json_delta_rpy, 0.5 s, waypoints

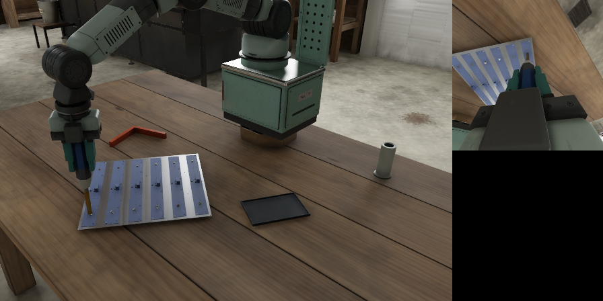R 651 -10 155, 2 -4 -100, 81 -59 4, 31. Camera 975 748 609, -63 -61 -48, -70 72 0

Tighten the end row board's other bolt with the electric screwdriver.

{"arm": {"position": {"x": 2.6, "y": -5.5, "z": -6.6}, "rotation": {"roll": 2.2, "pitch": 0.2, "yaw": 0.0}, "grip": 0.00}}
